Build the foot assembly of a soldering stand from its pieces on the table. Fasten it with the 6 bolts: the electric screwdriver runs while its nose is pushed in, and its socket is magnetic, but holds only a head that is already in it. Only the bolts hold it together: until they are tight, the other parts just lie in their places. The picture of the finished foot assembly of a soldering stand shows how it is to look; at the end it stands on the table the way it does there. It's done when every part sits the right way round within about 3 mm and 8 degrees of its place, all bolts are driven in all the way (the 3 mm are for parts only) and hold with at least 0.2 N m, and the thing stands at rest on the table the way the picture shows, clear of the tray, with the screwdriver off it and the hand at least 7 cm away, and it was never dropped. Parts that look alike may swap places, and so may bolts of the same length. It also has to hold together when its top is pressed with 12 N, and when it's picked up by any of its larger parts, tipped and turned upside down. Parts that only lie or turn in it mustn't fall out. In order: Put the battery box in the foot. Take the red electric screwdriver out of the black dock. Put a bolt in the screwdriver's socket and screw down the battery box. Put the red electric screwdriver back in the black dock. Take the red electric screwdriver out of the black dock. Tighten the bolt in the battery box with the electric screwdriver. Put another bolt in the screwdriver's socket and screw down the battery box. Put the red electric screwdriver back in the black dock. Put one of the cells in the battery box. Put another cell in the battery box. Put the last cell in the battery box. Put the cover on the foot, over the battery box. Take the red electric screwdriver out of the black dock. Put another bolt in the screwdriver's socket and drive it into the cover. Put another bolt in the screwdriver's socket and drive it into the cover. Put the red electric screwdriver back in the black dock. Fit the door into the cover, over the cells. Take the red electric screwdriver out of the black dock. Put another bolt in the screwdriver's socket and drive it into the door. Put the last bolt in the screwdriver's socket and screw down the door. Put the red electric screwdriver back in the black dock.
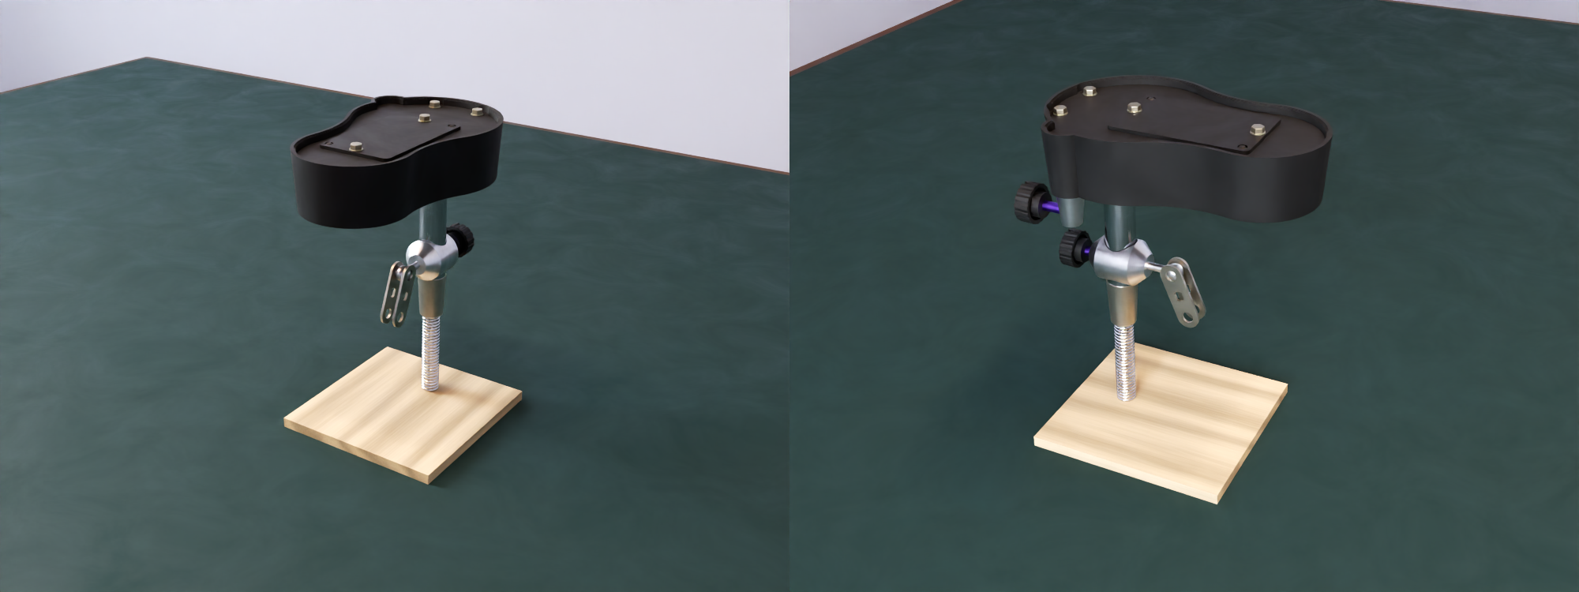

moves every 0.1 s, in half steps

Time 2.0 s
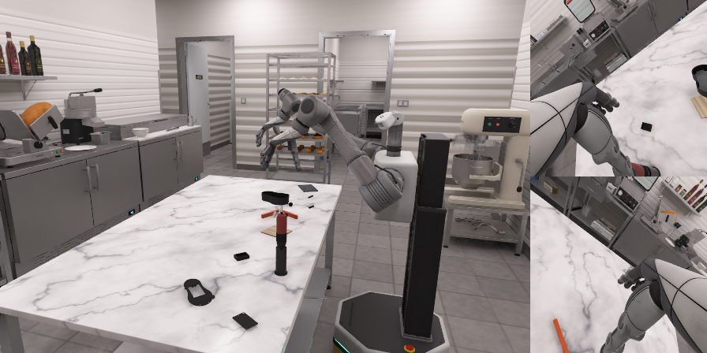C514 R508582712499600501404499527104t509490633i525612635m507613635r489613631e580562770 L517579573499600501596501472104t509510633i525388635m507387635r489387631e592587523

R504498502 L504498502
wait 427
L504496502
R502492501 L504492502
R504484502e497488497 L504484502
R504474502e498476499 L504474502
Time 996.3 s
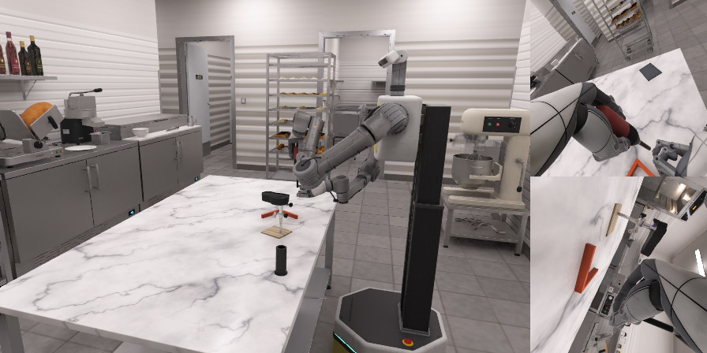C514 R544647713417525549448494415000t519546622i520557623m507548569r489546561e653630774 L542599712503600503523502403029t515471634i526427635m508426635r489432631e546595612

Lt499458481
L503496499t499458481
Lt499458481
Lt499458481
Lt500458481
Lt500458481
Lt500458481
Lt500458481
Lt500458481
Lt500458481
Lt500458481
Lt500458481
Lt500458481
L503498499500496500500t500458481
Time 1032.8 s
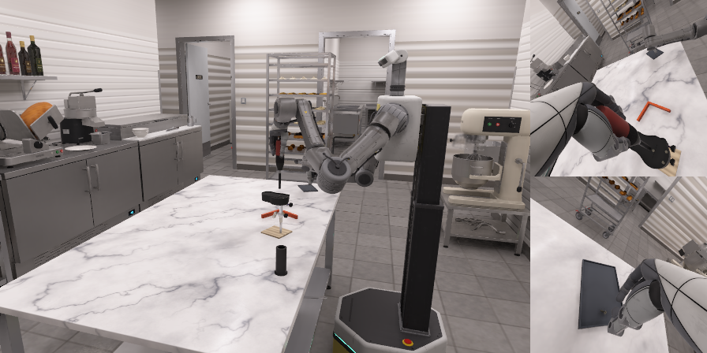C514 R573662816501600502535498593003t517537622i519564624m506547580r489544571e642634760 L518580643500600502524502403028t515471634i526427635m508425635r489432631e563584563

R496522500499500502500
R493532501499502502500
R493536501
R496532500
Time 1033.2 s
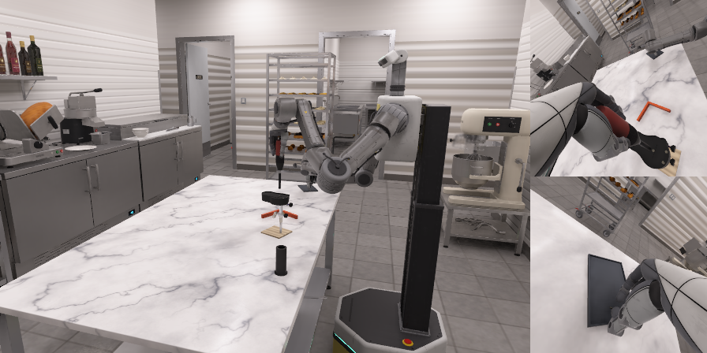C514 R571669816501600501536499593003t517537622i519564624m506547580r489544571e641634759 L518580643500600502524502403028t515471634i526427635m508425635r489432631e563584563

R500524500 Lt510456479
R502514501499500502500
hold
hold
hold
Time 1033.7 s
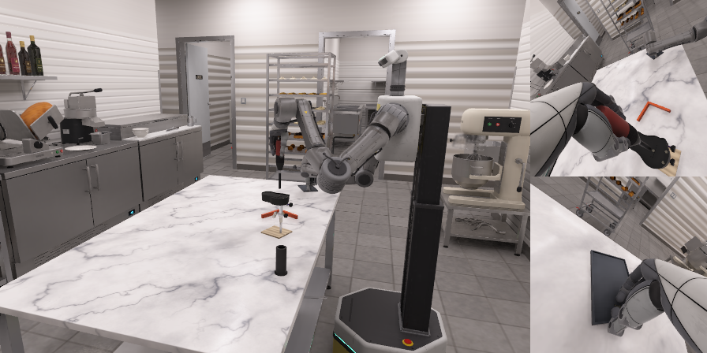C514 R571672816501600501536499593003t517537622i519564623m506547580r489544571e641634758 L518580643500600502524502403028t515471634i526427635m508425635r489432631e563584563

R502500501 L502496501t510456479
Lt510456479
Ri500501501 Lt510456479
Lt510456479
Lt510456479
R502502501 Lt510456479
Ri499502500 Lt510456479
R502500501 Lt510456479
Ri499502501 Lt510456479
R502500501t500501500i500499500 Lt510456479
Rt500504499i500496499m500500498r500500498 Lt510456479
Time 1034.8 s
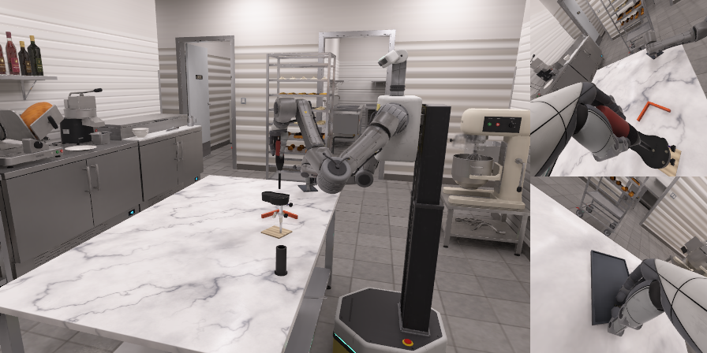C514 R571672816501600501536499593002t517537622i519564623m506547580r489544571e641634758 L518580643500600503524502403028t515471634i526427635m508425635r489432631e563584563

R503502499t501505498i501495498m500500496r500500497 Lt510456479
R502498501t500505498i501495498r500500497 Lt511456479
Rm500500497r500500497 Lt511456479
Rt500502500i500498500m500500497r500500497 Lt511456479
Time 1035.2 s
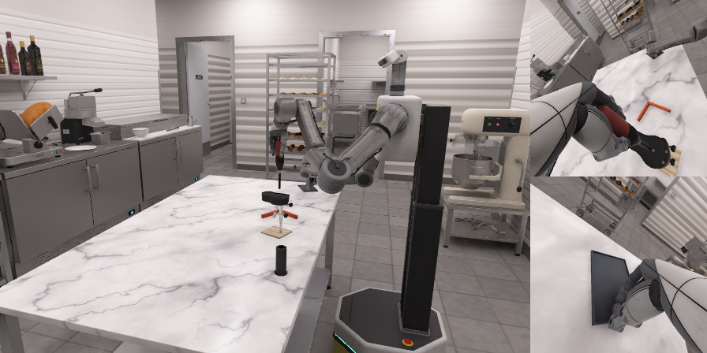C514 R570672816501600501536499593000t518542620i520559621m507547575r489544567e641634758 L518580643500600502524502403028t515471634i526427635m508425635r489432631e563584563

Rm500500497r500500497 Lt511456479
Rm500500497r500501497 Lt511456479
Rt499496502i499504502m500500499r500500499 Lt511456479
Rt499497502i499502502m500500508r500499507 Lt511456479
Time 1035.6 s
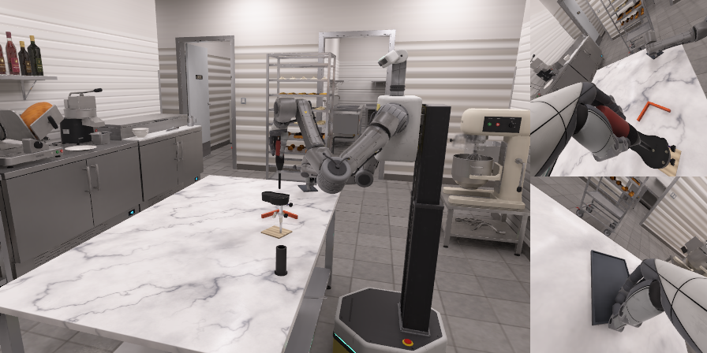C514 R570672816501600501536499593000t518541622i519561623m507547573r489544565e641634758 L518580643500600502524502403028t515471634i526427635m508425635r489432631e563584563

Rt500501502i500498502 Lt511456479
Rt501504500r500500505 Lt511456479
Rt501506500i501495500 Lt511456479
Rt500503499i500497499 Lt511456479
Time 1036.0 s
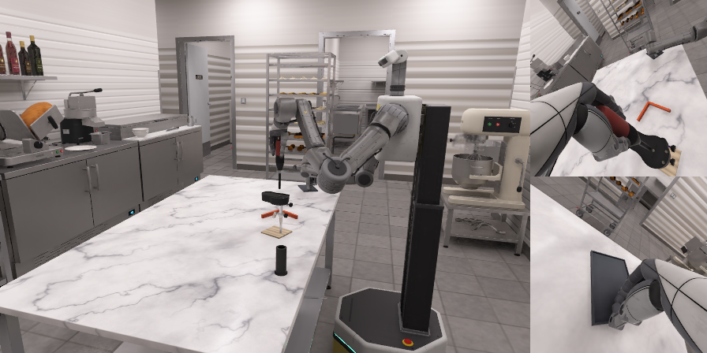C514 R571671816500600501536499593000t519544623i520558624m507547580r489543571e641634758 L518580643500600502524502403028t515471634i526427635m508425635r489432631e563584563

Rt500501499i500499499 Lt511456479
Rt500498499i500502499 Lt511456479
Rt499496500i499504500 Lt511456479
Rt499496500 Lt511456479
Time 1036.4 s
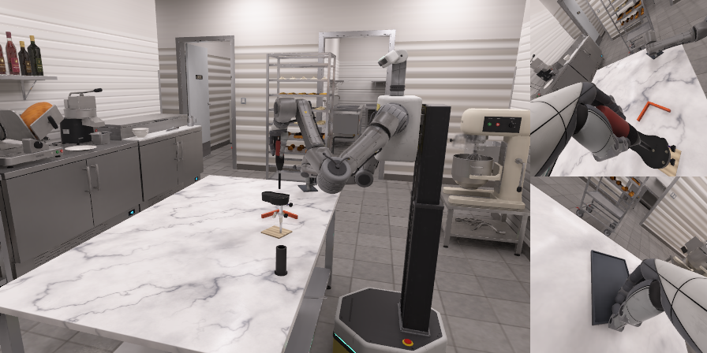C514 R570672816501600501536499593000t518541622i519560623m507547581r489543571e641634758 L518580643500600502524502403028t515471634i526427635m508425635r489432631e563584563

Lt511456479
Ri500502500 Lt511456479
Rt500497500i500504500 Lt511456479
Lt511456479
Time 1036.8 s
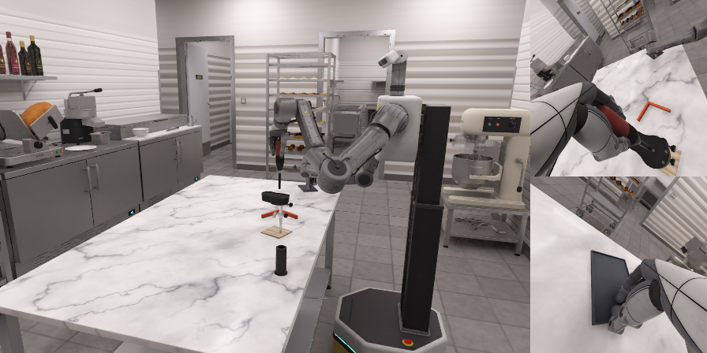C514 R570672816501600501536499593001t518538622i519563623m507547581r489543571e641634758 L518580643500600502524502403028t515471634i526427635m508425635r489432631e563584563

Lt511456479
Rt500499500i499501500 Lt512456479
R504490500 Lt512456479
R504482500 Lt512456479
R507470499 Lt512456479
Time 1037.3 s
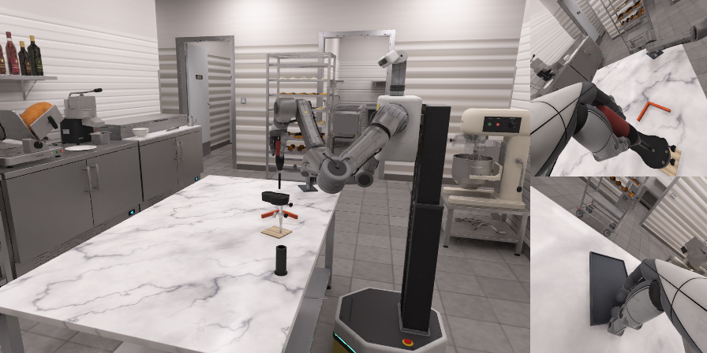C514 R571670816500600501536499593003t517537622i519565623m507547581r489543571e641634758 L518580643500600502524502403028t515471634i526427635m508425635r489432631e563584563

R510460498 Lt512456479
R510460498500502500500 Lt512456479
R508470497 Lt512456479
R505484498 Lt512456479
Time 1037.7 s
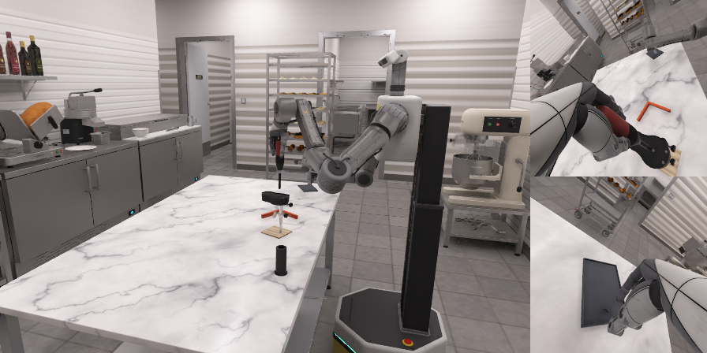C514 R572663815500600501537499593003t517537622i519565623m507547581r489543571e641634758 L518580643500600502524502403028t515471634i526427635m508425635r489432631e563584563

Lt512456479
Lt512456479
Lt512456479
Lt512456479
Lt512456479
Lt512456479m498516494
Lt512456479
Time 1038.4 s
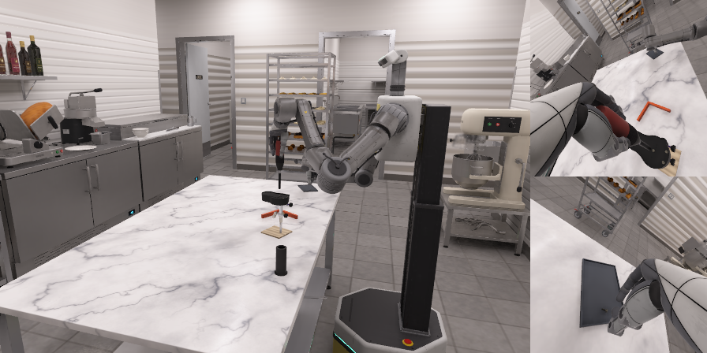C514 R572662815501600501537499593003t517537622i519565623m507547581r489543571e641634758 L518580643500600502524502403028t515471634i526427635m507425635r489432631e563584563

Lt512456479m499516494
Lt512456479
Lt512456479
Lt512456479
Lt512456479
Lt512456479
Lt512456479
Lt512456479
Lt512456479
Lt512456479
Lt512456479
R502500501 Lt512456479
R501506503501498498500 Lt512456479
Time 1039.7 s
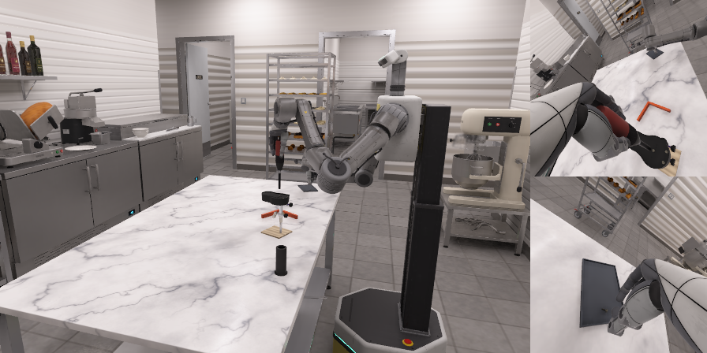C514 R572662815501600501537499593003t517537622i519565623m507547581r489543571e641634758 L518580643500600502524502403028t515471634i525427635m506425635r489432631e563584563

R498516504501496498500 Lt512456479
R495528506500494500500 Lt512456479
R494536508500492500500 Lt512456479
R498534505 Lt512456479
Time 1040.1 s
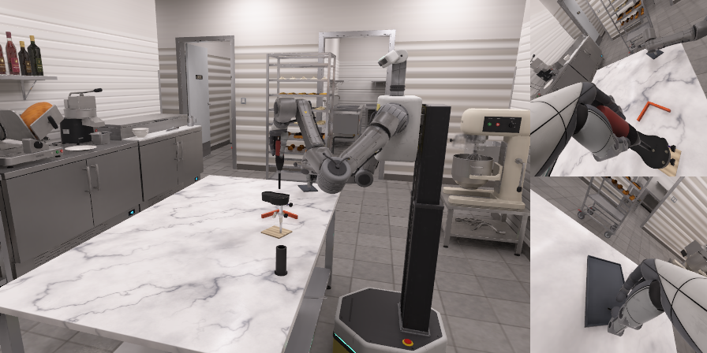C514 R571668817502600501533498594003t517537622i519565623m507547581r489543571e642634759 L518580643500600502524502403028t515471634i525427635m506425635r489432631e563584563

R499526502499496502500 Lt512456479
R501514498 Lt512456479
R503506499 Lt512456479
R502502501502500501500 Lt512456479
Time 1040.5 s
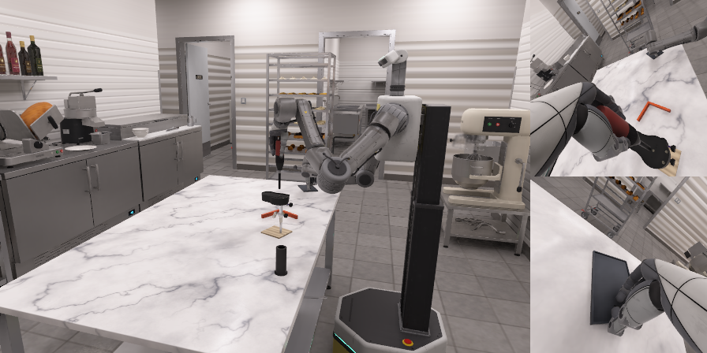C514 R571671817501600501532499595003t517537622i519565623m507547581r489543571e642634758 L518580643500600502524502403028t515471634i525427635m506425635r489432631e563584563

Lt512456479
Lt512456479
Lt512456479
Ri500501501 Lt512456479
Lt512456479i496529488
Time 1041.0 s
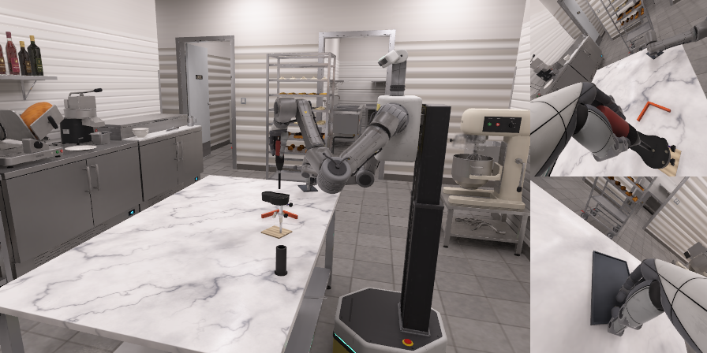C514 R571672817501600502532498595003t517537622i519564624m507547581r489543571e643634758 L518580643500600502524502403028t515471634i525427635m506425635r489432631e563584563

Lt512456479
R504502502 Lt512456479i498529489
Lt512456479i500528489
Lt511456479i498529489
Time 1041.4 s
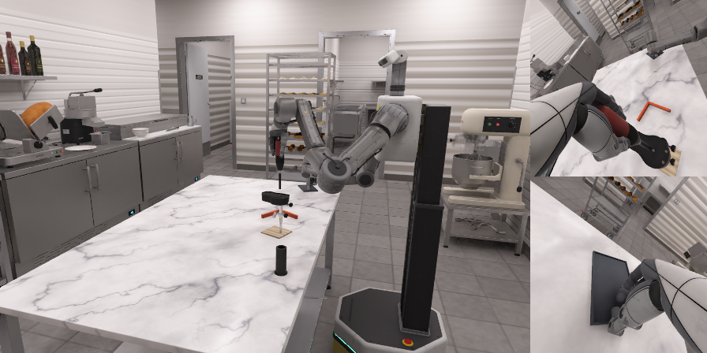C514 R571672817501600502532498595003t517537622i519564623m507547580r489543571e643634758 L518580643500600503524502403028t515471634i526427635m507425635r489432631e563584563

R503502499 Lt511456479i495529488
Ri499502501 Lt511456479
Lt511456479i498529489
Lt511456479
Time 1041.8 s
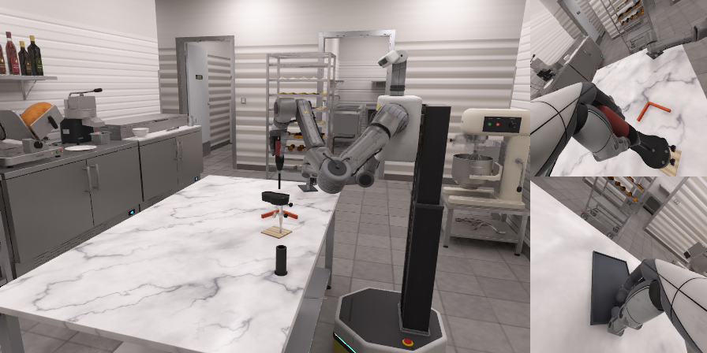C514 R571672817501600502532498595003t517537622i519564623m507547580r489543571e643634758 L518580643500600503524502403028t515471634i526427635m506425635r489432631e563584563

Lt511456479
Lt511456479i495529488
Re483502475 Lt511456479
Ri499500500 Lt511456479
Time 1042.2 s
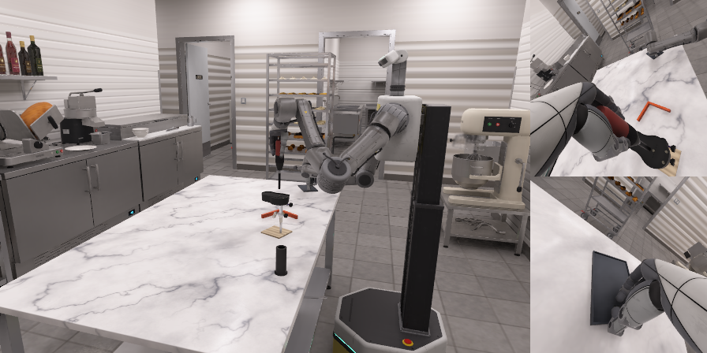C514 R571672817501600502532498595003t517537622i519565623m507547580r489543571e642634756 L518580643500600502524502403029t515471634i523427635m506426635r489432631e563584563

Rt500504499i500497499m500500498r500500499 Lt511456479i498528489
R503502499t500505498i501495498m500500496r500500497 Lt511456479
Rr500500497 Lt511456479
R502500501t500503499i501497499m500500497r500500497 Lt511456479
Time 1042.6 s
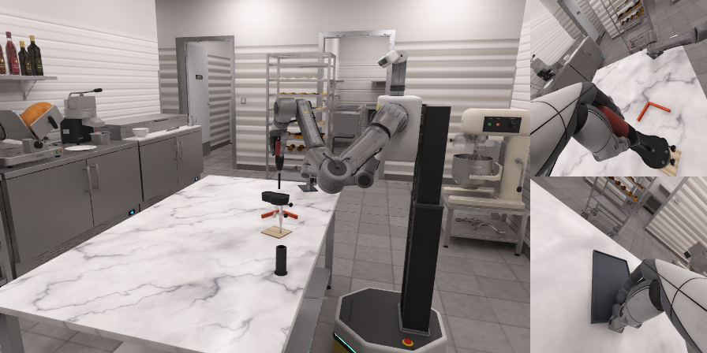C514 R571672816501600502532498595000t518541620i520560622m507547577r489543568e641635755 L518580643500600502524502403029t515471634i523426635m506426635r489432631e563584563

Rt500502500i500498500m500500497r500500497 Lt511456479
R502500501t500502500m500500497r500500497 Lt511456479
R502502501t500502500i500498500m500500497r500501497 Lt510456479
R502504501t500501500i500499500m500500497r500501497 Lt510456479
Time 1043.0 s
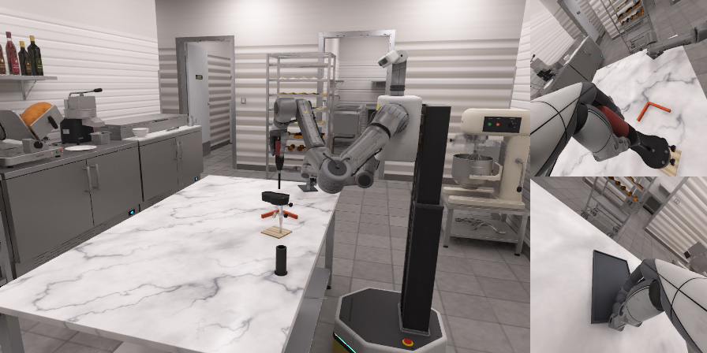C514 R571672817501600502532498595000t519543621i520558621m507547573r489544565e641635755 L518580643500600503524502403029t515471634i523426635m506426635r489432631e563584563

Rt500501500i500499500m500500497 Lt510456479
R502504501m500501498r500501498 Lt510456479
Rt500502500i500499500m500501498
Rr500501499
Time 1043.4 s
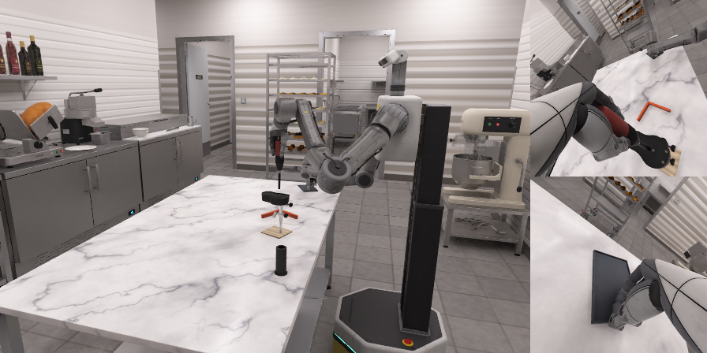C514 R571672817501600502532498595000t519544620i520557621m507548570r489545562e641635755 L518580643500600503524502403029t515471634i523426635m506426635r489432631e563584563

R502502501t500501500
Ri500499500r500501499 Lt509456480
hold
Rm500500499
Rt500501500
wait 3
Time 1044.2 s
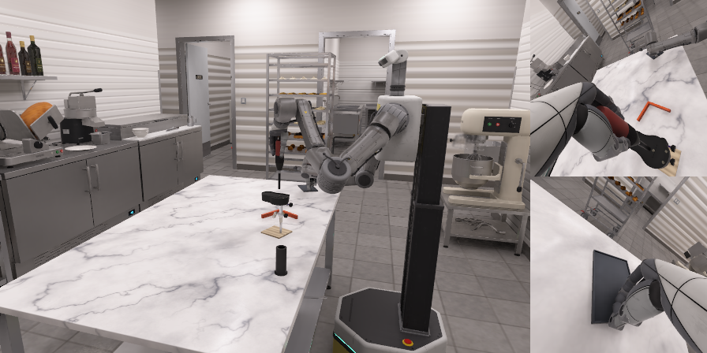C514 R571672817501600502532498595000t519544621i520557621m507548568r489546561e641635755 L518580643500600503524502403029t515471634i523427635m506426635r489432631e563584563

Re455500429 Lt508456480
Lt508456480
R501500494i500498500 Lt508456480
R503498499 Lt508456480
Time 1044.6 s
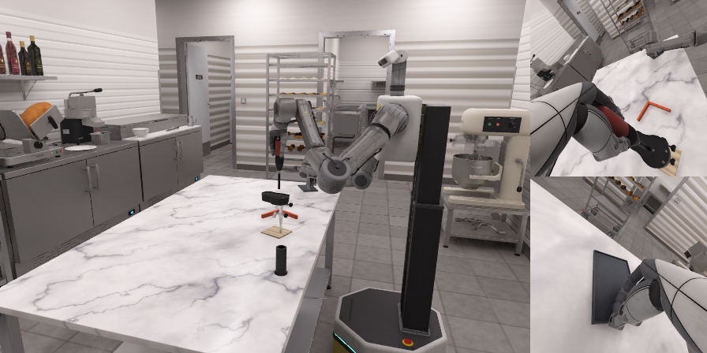C514 R571672816501600501532498595000t519544621i520557621m507548568r489546561e636635746 L517581643500600503524502403029t515471634i523427635m506426635r489432631e563584563

Rt499502500 Lt508456480
Lt508456480
Rt500503499i500498499 Lt507456480
Rt500503499 Lt507456480
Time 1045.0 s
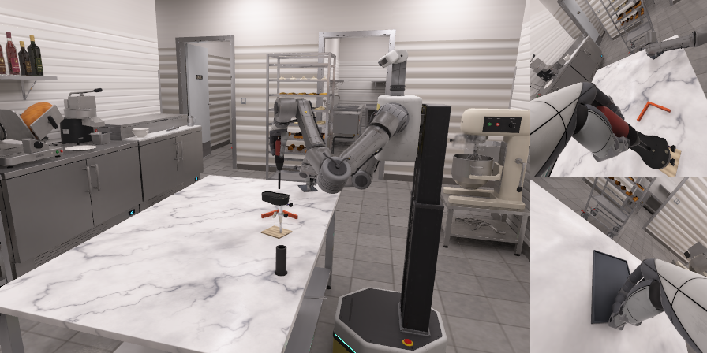C514 R571672816501600502532498595000t519544621i520557622m507548568r489546561e636635746 L518580643500600502524502403029t515471634i523427635m506426635r489432631e563584563

Rt500503499 Lt507456480
Rt500503499 Lt507456480
Rt500503499i501497499 Lt507456480
Rt500503499 Lt507457480
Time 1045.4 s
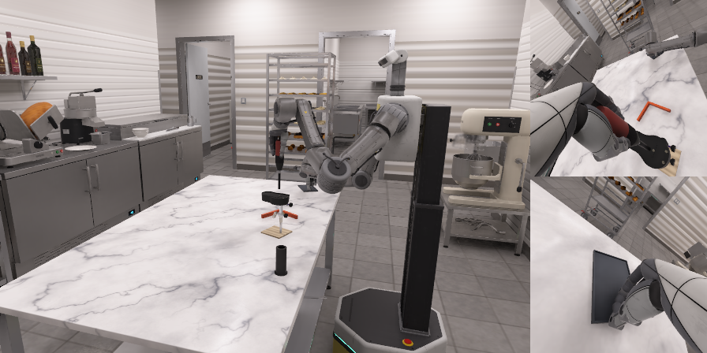C514 R571672816501600502532498595000t519544621i520557622m507548568r489546561e636635746 L518580643500600503524502403029t515471634i523427635m506426635r489432631e563584563

Rt500503499 Lt507457480
Rt500503499i500497499 Lt506457480
Rt500503499 Lt506457480
Rt500503499 Lt506457480
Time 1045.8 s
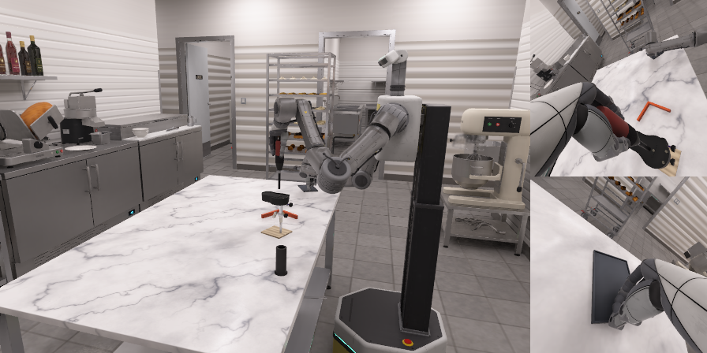C514 R571672816501600502532498595000t519544621i520557622m507548568r489546561e636635746 L518580643500600503524502403029t515471634i523427635m506426635r489432631e563584563

Lt506457480
Lt506457480
Lt506457480
Lt506457480
Lt505457480
R502498501 Lt505457480
R502496501 Lt505457480
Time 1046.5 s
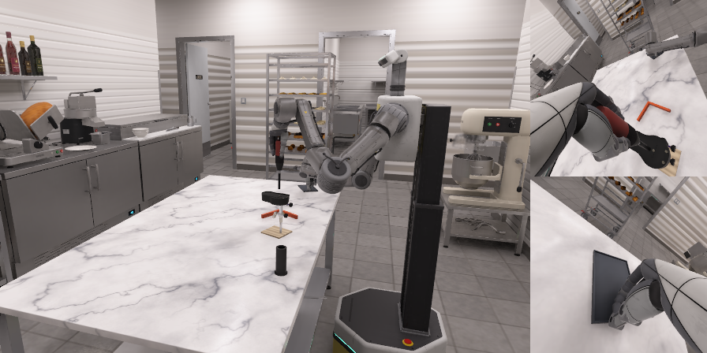C514 R571672816501600502532498595000t519544622i520557622m507548568r489546561e636635746 L518580643500600503524502403029t515471634i523427635m506426635r489432631e563584563

R502490501t500504499 Lt505457480
R501478498503496499500t500504499i501497499 Lt505457480
R497464492508488497500t500504499i501496499 Lt505457480
R496450480517478492500 Lt505457480
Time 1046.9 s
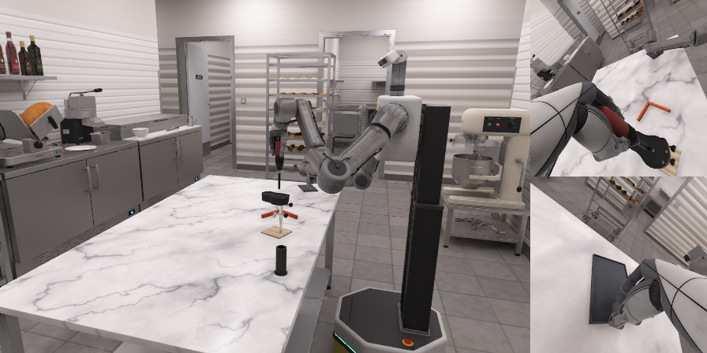C514 R570668816502600504528495596000t519545622i520557623m507548568r489546561e636635745 L518580643500600502524502403029t515471634i523427635m506426635r489432631e563584563

R495440467525466489500t500504498i500495498e536508503 Lt504457480
R492438450530456487500e556510521 Lt504457480
R487442433535450485500e562510523 Lt504457480
R482450422536448483500t500505498i501496498e559504531 L495490506t504457480
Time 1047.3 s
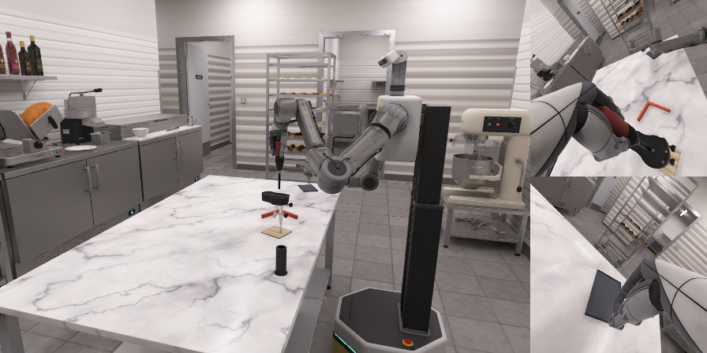C514 R568655807507596527498473596000t519544622i520556623m507548568r489546561e647637748 L518580643500600503524502403029t515471634i523427635m506426635r489432631e563584563

R482456413536448483500t500505498e553500539 L482480511t504457480
R482464409536446483500t500505498 L470472524t504457480
R483472407536446483500t500505498 L463464538t504457480
R483476407536446483500 L462462555t503457480
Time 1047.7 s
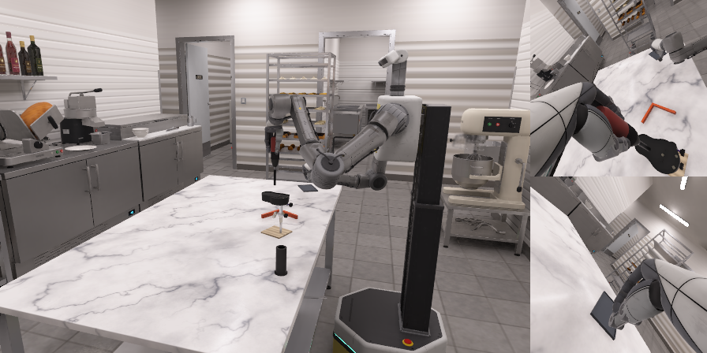C514 R564646789503584554459452577000t519545622i520556623m507548568r489546561e657637753 L512576647501600502524502403029t515471634i523427635m506426635r489432631e556581568

R484478405538446484500 L470464572t503457480
R484480405537446486500t500504498 L484470585t503457480
R485484406536446483500 L499478594t503457480
R485488406536446483500 L515488599t503457480e464502576
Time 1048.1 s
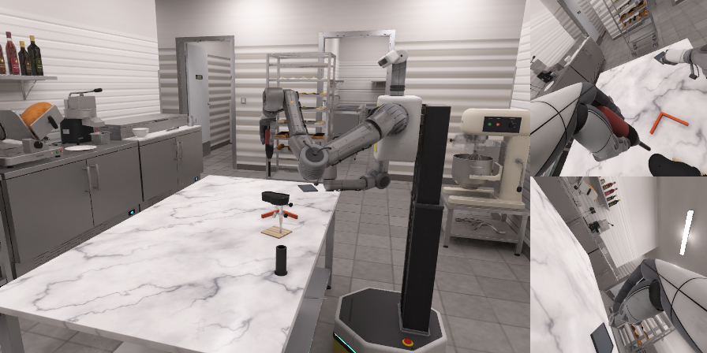C514 R559641770487567573429442540000t519545622i520556623m507548568r489546561e662636757 L507571664501600502524502403029t515471634i522427635m506426635r489432631e545576581

R485492408536446483500 L524496598t503457480m501516494
R483496407538444484500 L531502597t502457480
R481498406538444484500 L539508594t502457480
R482500409536446483500e480488544 L548514589t502457480
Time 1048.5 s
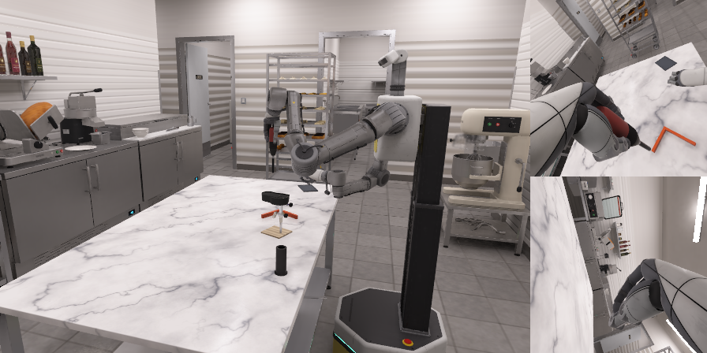C514 R554639751464548580416447494000t519544622i520556623m507548568r489546561e662634764 L512572684500600502524502403029t515471634i522427635m507426635r489432631e540577596

R482502409536446483500 L554520586t502457480
R482504409536444483500 L559524579504500502500t502457480
R481508410536444483500 L564528573t502457480i500527490
R482514413536446483500e458482540 L568534563t502457480e510538551
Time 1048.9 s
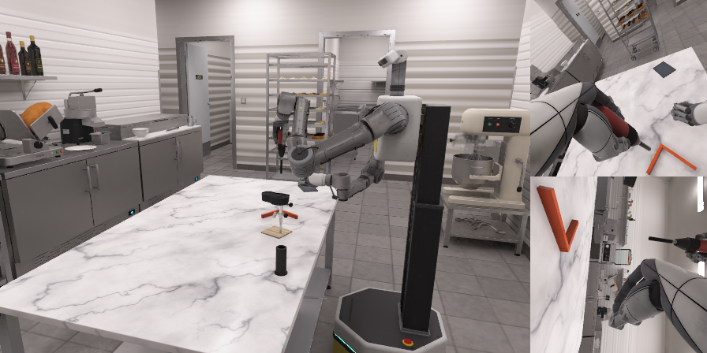C514 R549639731439533572421465449000t519544622i520556623m507548568r489546561e656632771 L523578701500600503524503403029t515471634i524427635m507425635r489432631e539582608

R484522418535448485500 L568540553t502457480
R485526432531452485500 L565542540t502457480
R486528448525460487500 L561540530t502457480
R492524464520470489500t501505498 L554540518t502457480
